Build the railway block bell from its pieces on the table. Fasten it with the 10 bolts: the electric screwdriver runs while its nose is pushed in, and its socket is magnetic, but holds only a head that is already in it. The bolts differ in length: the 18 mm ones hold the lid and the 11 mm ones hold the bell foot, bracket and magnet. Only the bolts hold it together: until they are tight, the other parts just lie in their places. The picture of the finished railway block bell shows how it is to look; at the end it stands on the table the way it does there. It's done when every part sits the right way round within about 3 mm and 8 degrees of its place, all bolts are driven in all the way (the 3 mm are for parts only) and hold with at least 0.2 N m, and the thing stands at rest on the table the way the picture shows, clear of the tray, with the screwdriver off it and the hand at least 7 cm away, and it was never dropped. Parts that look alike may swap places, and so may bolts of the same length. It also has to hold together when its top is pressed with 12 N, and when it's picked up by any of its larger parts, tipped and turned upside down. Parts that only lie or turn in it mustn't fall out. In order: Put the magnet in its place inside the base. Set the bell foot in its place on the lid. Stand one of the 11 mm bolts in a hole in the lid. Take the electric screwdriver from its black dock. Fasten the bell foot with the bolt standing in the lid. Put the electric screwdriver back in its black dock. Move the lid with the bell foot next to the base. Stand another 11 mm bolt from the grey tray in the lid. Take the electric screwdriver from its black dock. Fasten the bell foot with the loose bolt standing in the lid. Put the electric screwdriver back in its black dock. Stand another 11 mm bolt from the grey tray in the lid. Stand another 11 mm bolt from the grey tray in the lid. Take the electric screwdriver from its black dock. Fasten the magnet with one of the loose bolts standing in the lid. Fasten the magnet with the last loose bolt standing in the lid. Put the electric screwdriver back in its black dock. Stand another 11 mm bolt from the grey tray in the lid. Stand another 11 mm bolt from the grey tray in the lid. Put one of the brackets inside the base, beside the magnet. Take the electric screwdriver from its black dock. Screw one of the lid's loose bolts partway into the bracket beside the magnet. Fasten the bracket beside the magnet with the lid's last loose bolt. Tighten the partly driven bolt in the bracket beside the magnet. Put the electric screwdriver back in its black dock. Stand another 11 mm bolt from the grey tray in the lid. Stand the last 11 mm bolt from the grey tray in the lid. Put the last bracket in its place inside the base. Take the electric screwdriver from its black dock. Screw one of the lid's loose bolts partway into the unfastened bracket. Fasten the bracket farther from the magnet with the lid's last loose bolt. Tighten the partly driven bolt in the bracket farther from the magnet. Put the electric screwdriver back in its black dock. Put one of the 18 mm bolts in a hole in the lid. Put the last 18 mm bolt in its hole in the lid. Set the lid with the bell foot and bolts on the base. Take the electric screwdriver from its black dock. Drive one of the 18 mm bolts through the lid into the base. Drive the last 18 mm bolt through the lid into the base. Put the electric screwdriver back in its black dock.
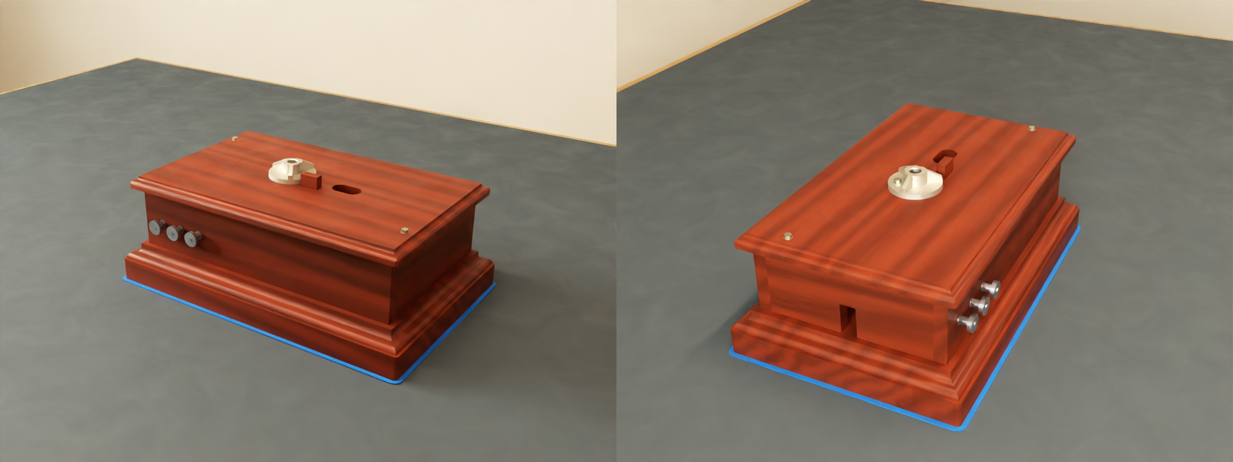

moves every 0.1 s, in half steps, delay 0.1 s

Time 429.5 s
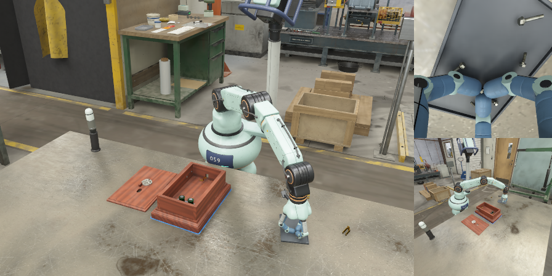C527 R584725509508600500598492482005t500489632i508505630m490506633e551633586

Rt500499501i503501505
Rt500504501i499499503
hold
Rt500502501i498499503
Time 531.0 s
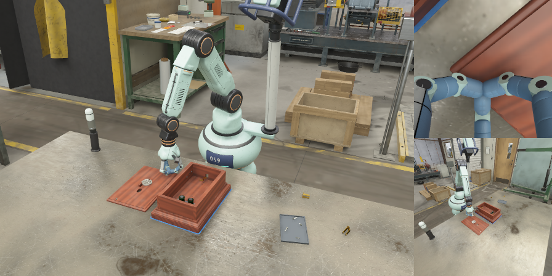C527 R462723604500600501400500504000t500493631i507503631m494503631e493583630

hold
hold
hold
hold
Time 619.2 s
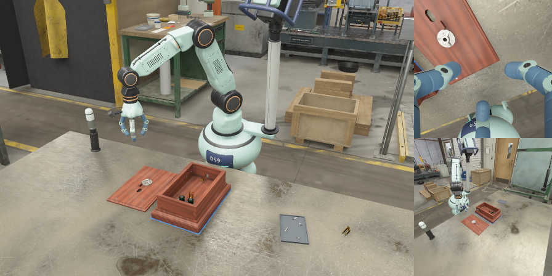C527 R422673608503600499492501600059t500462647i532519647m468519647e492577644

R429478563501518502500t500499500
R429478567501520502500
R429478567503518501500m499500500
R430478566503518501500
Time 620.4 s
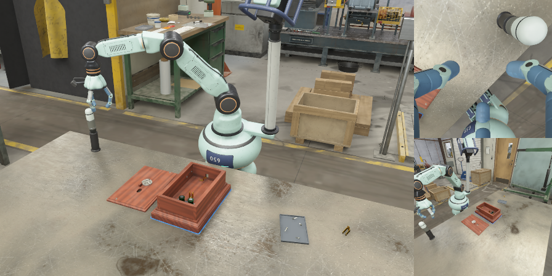C527 R373659652502600500532500595061t500461647i533519647m466519647e460594657

R449490546501512502500
R458496537501510502500
R471502526500508500500
R481508516500506500500
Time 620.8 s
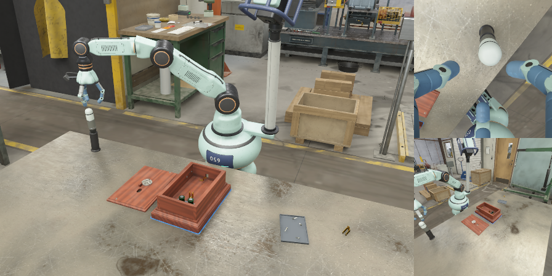C527 R365659659501600500538500592061t500461647i533519647m466519647e451604662

R491506509
hold
hold
hold
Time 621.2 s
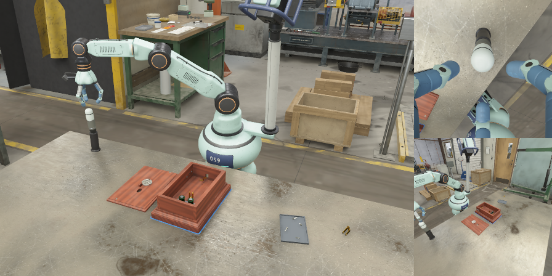C527 R364659660501600500540500592061t500461647i533519647m466519647e450606663

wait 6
R497506499
R494516496500500496500
R491532496503500492500
R491550496502500490500
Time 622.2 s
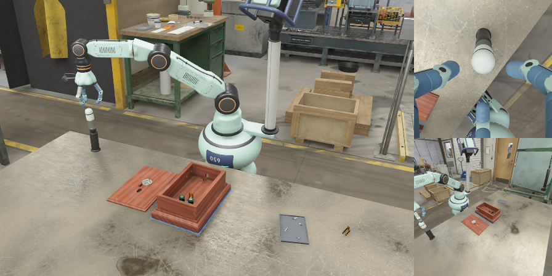C527 R363662659503600500539499592061t500461647i533519647m466519647e447611663

R496562497500500491500
R502570499
R504572500
R507568501
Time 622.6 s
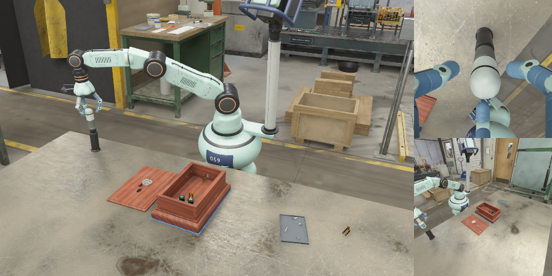C527 R363676659508600501539496592061t500461647i533519647m466519647e445614662

R505558502
R503546501
R503538501
R502526499
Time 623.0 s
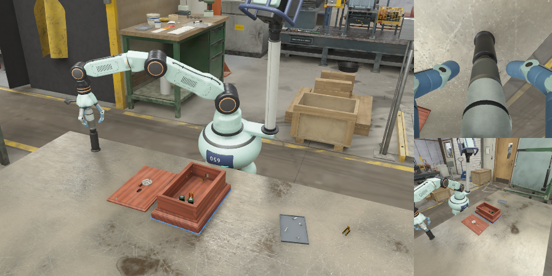C527 R364688659508600501539496592061t500461647i533519647m466519647e445614661

R502514499
R500506500
hold
hold
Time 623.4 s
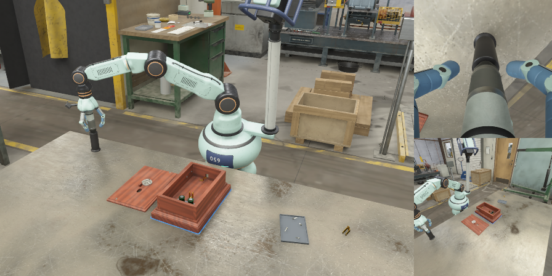C527 R364691659508600501539496592061t500461647i533519647m466519647e445614661

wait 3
R501502502
R501504502
R500504500
hold
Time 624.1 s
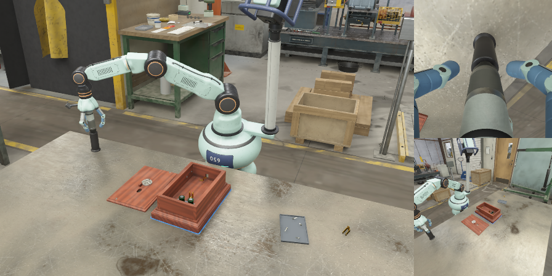C527 R364692659508600501539496592061t500461647i533519647m466519647e445614661

R500504500t500502500i499499500m501499500
Rt500504499i497498499m503498499
Rt500511497i487493496m513493496
Rt500519494i477487491m523487491
Rt500522493i474485489m526485489
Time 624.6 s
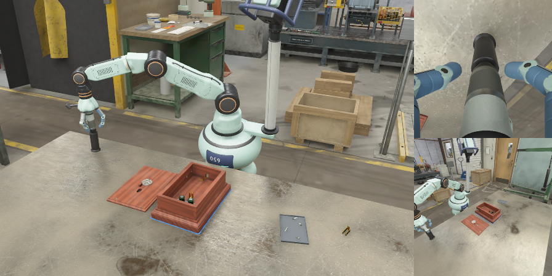C527 R364692659508600501539496592046t500469645i526515645m473515645e445614661

Rt500513496i483490493m515491494
Rt500505499i487492495m508496498
R501504497t500510496i482489491m513493494
Rt500512495i479488489m516492492
Rm516491492
Ri478488489
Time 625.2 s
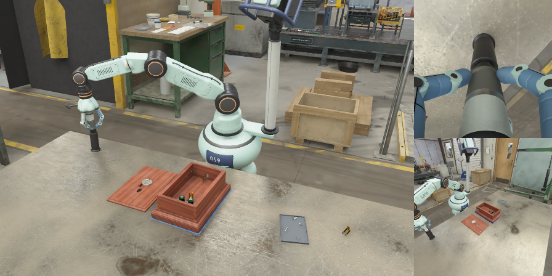C527 R364692660508600501539496592030t500478643i522513644m482510642e445614661

hold
hold
hold
hold
Rm516492492
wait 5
R501502497
R501492497
R501480497
R499456498500500500500
R500436500
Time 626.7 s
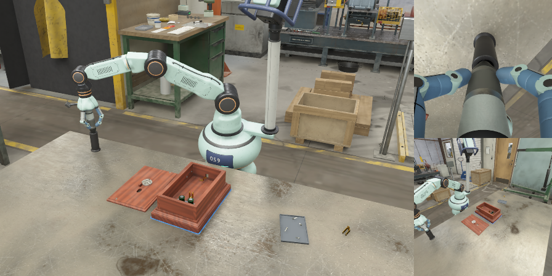C527 R364687659508600501539496592030t500477644i521513644m482510643e445613661

R500424500m517493491
R503418501i480488489
R503414501
R504414498
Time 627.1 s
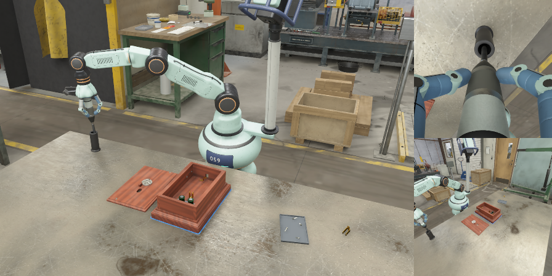C527 R364670659508600501539496592030t500477644i522513644m482510643e446611663

R529440483500494500500
R562474467500486500500
R586494457498482501500m517493491
R592506456498482501500
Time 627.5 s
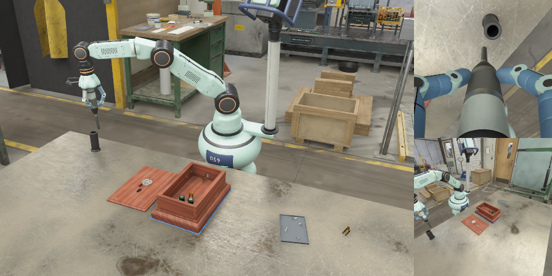C527 R376662653507600501531497595030t500477644i522513644m482510643e458596658

R590510457498482501500
R588512453500480500500
R588514453500480500500
R583514456498480501500
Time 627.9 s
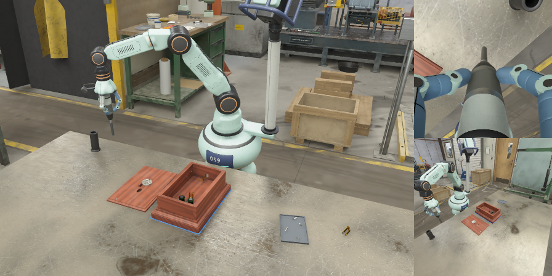C527 R398666642506600501515498599030t500477644i522513644m482510643e476583653

R586514452497480499500
R588512451497480499500
R586510452498480501500
R584510453498480501500m517493491
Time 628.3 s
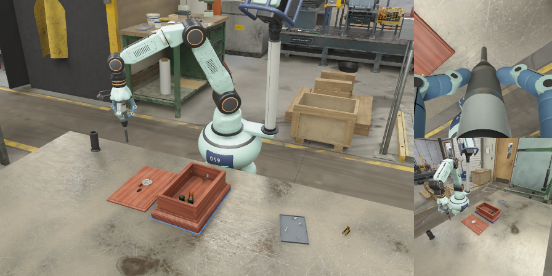C527 R417670631504600501499499600030t500477644i522513644m482510643e491575650

R584512453498480501500
R584514453500480500500
R587516454500480500500
R589518455498480501500i480487489
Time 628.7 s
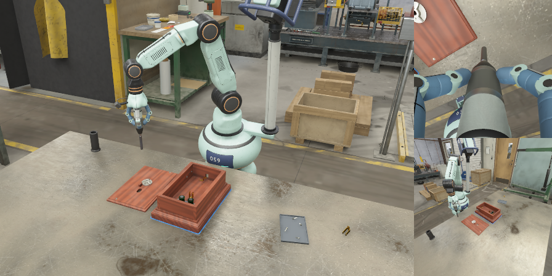C527 R433673622503600501486499599030t500477644i522513644m482510643e503571650

R589518455497480499500
R586516457497482499500
R580516460498484501500
R575518462500486500500t500513494i479488488
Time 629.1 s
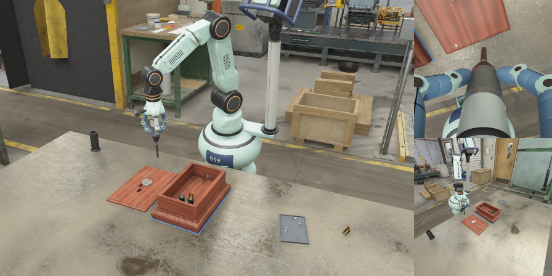C527 R452678612502600501472500596030t500477644i522512644m483510643e513568652

R561518469499488498500
R548520476497490499500
R530520485497492499500
R514518493
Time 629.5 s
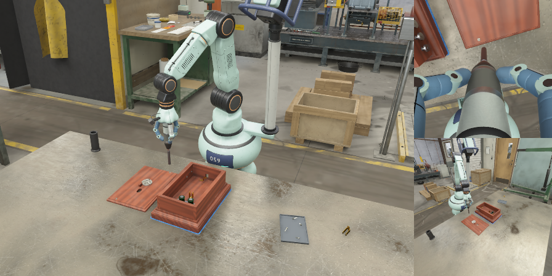C527 R463683607502600501464500593030t500477644i522512644m483510643e515568652

R504510498500498500500
hold
R500498500
hold
hold
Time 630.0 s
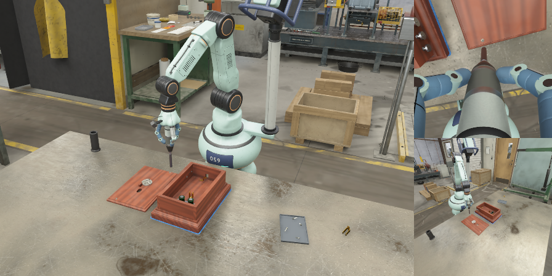C527 R464684607502600501463500593030t500477644i522512644m483510643e514568652

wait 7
R499500498i479488489m515491492
R498508496498500501500
R498514492496500502500
R497514490497500504500
R498510492497500504500m516492491
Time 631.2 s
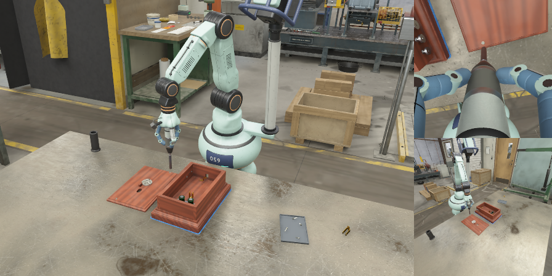C527 R463687605501600499463501593030t500477644i521513644m482509643e513569650

R498508496
R500506500
hold
hold
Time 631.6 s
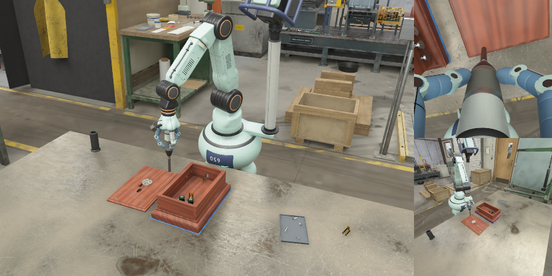C527 R463689605500600498463501593030t500477644i521513644m482509643e512569650

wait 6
R501500502
R503504501
R502508499
R500514500
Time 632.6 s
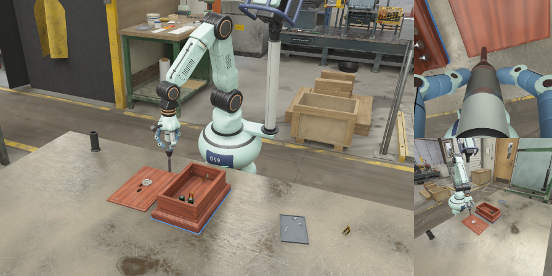C527 R463690605500600498463501593030t500477644i521513644m482509643e512569649

R500516500
hold
Ri480488489
hold
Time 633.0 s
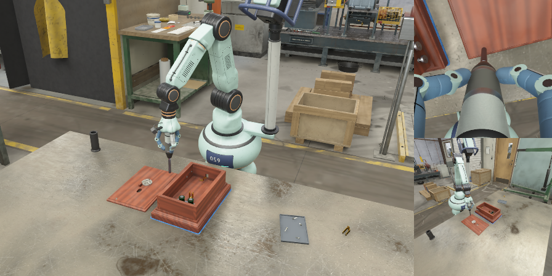C527 R463691605500600498463501593030t500477644i521512644m482510642e511570649

R500506500
hold
hold
R500506500
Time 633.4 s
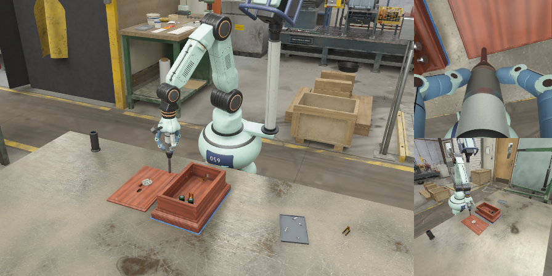C527 R463691605500600498463501593030t500477644i521512644m482510642e511570648

Rm515491492
hold
Ri479489489
hold
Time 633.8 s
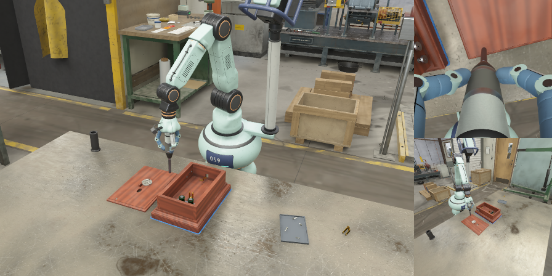C527 R463691605500600498463501593030t500477644i521512644m482509642e511570648

R501498502
R501488502
R501478502
R501468502i480488489
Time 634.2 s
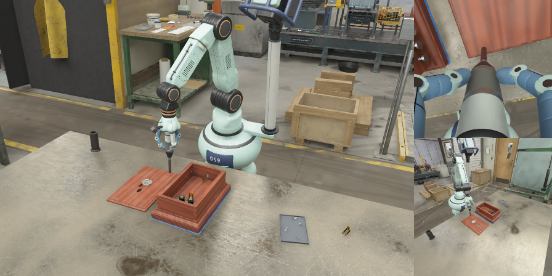C527 R463690605500600498463501593030t500477644i520513644m481509643e513569650

R504468503m517492491
R504476504i481487489
R502488504
hold
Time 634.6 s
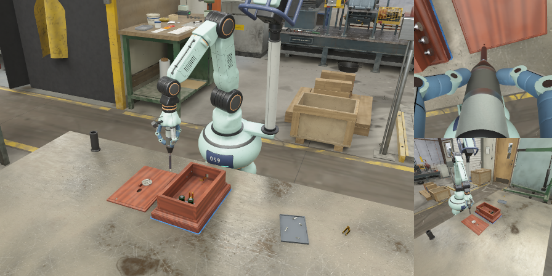C527 R464684605500600498463502593030t500477644i520513644m481509643e515568653

hold
hold
hold
Rm517493491
Ri481487489
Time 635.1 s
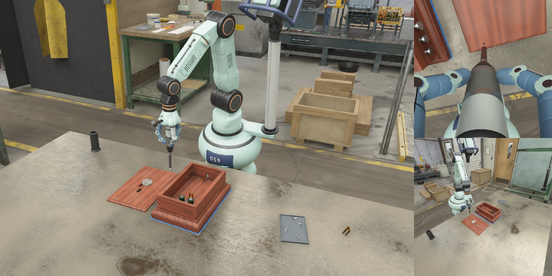C527 R464684606500600498463501593030t500477644i520513644m481509643e515568653

hold
hold
hold
hold
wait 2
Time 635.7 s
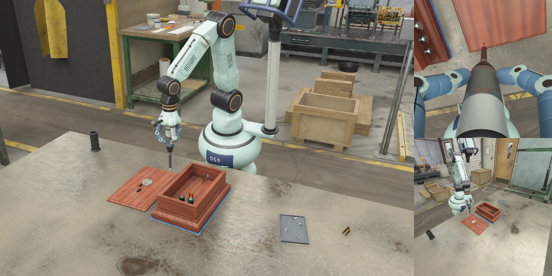C527 R464684606500600498463501593030t500477644i521513644m482509643e515568653

hold
hold
hold
hold
hold
hold
hold
Rm517492491
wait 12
R500492500500498500500
R500478500500494500500
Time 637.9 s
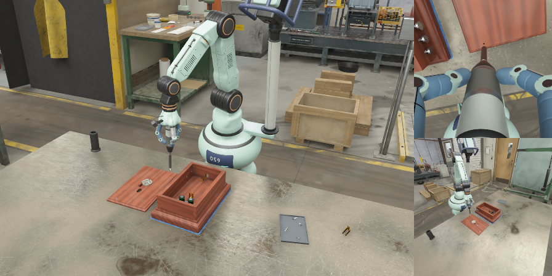C527 R464684606500600498463501593030t500477644i521513644m482509643e515568653

R503462496500488500500
R506444490500478500500
R509434478500468500500i482487490
R516434461500458500500
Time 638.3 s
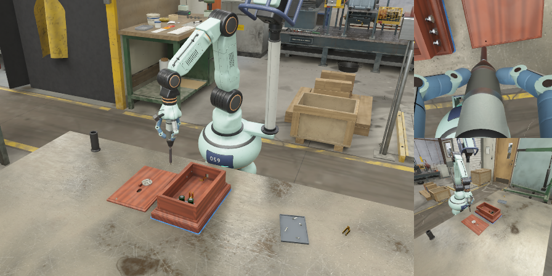C527 R465673603500600498448501586030t500477644i521513644m482509643e520567657

R521444444502452499500
R523460435502450499500i481487489
R523472430502450499500
R526480427500450500500i480488489
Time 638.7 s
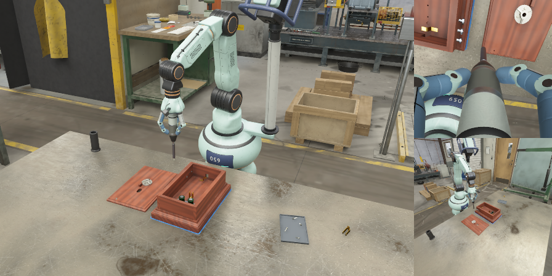C527 R470663589500600500420500560030t500476644i521512644m482510643e518567654

R527486424500450500500m516491491
R528492421499450498500
R528496421499450498500
R528498421499450498500
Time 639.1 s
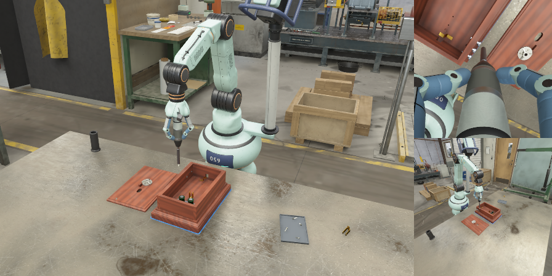C527 R476661572501600501403500525030t500476644i521512644m482509643e514570645

R528502423499450498500
R526510427499450498500
R525516429499452498500
R522522433499454498500
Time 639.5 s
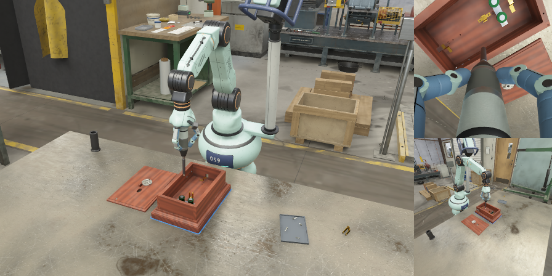C527 R482664555501600502401502487030t500476644i521512644m482509643e511576632

R520528443500456500500
R515536459500462500500
R508538476499474498500
R502536490497488499500
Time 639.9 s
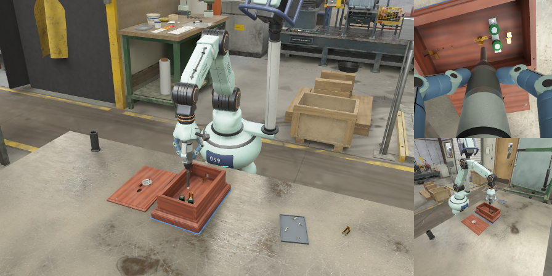C527 R485672546502600503409503459030t500476644i521512644m482509643e509582623

R499528498
R501514502m516491491
R501502502500500500500
hold
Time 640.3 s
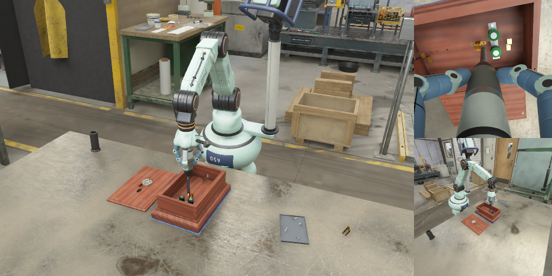C527 R485676545502600502409502458030t500476644i521513644m482509643e509582622

hold
hold
hold
hold
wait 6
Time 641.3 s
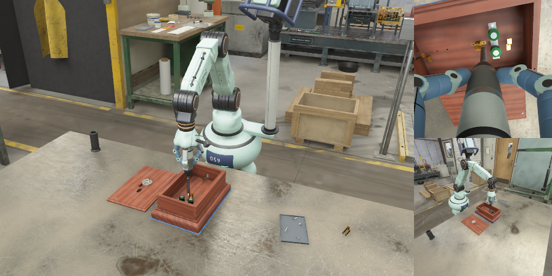C527 R485676545502600502409502458030t500476644i521513644m482509643e509582622

R500502500m516492491
R504510500497500499500
R506516499
R504514500497500499500
R503510501
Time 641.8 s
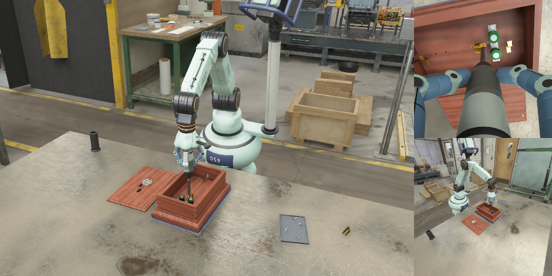C527 R486679545502600501409502458030t500476644i521513644m482509643e509582622

hold
R500498500
hold
hold
hold
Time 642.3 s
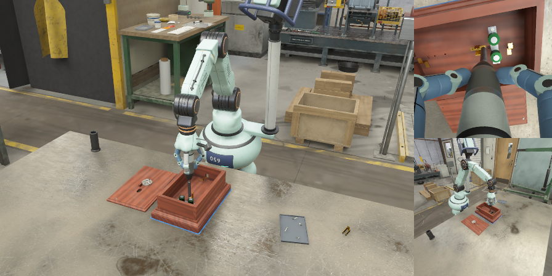C527 R486680545502600500409502458030t500476644i521513644m482509643e509582622

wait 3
R500498500
hold
R500500500
R500502500
R500504500
R500504500
R500502500
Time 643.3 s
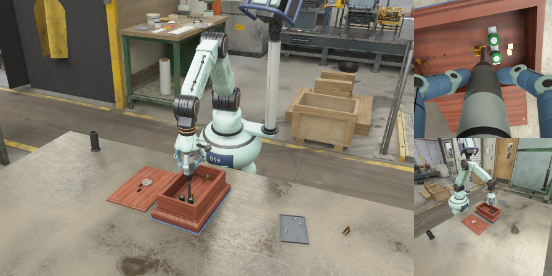C527 R486681545502600500409502458030t500476644i521513644m482509643e509583621

R500502500
hold
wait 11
R500500500
R500502500
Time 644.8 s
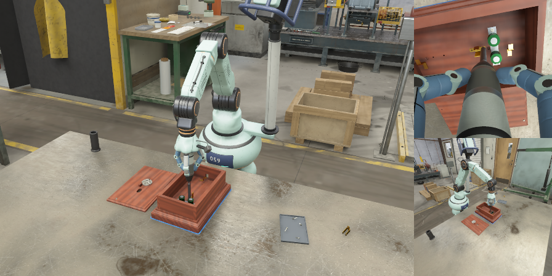C527 R486681545502600500409502458030t500476644i521513644m482509643e508583621

hold
R499502503
hold
R500502500
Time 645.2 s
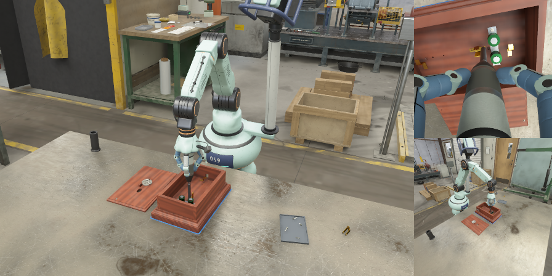C527 R486682545502600500409502458030t500477644i521513644m482509643e508583621

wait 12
R500500500
hold
R498498501
hold
R496498502
R496498502
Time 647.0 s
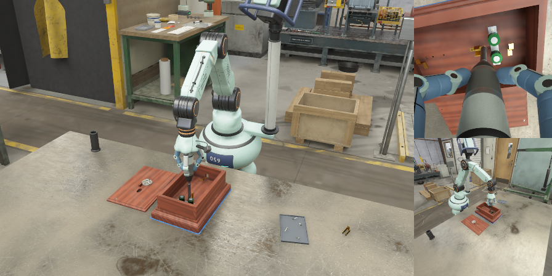C527 R486682545502600500409502458030t500476644i521513644m482509643e508583621

R496500502
hold
R502498499
hold
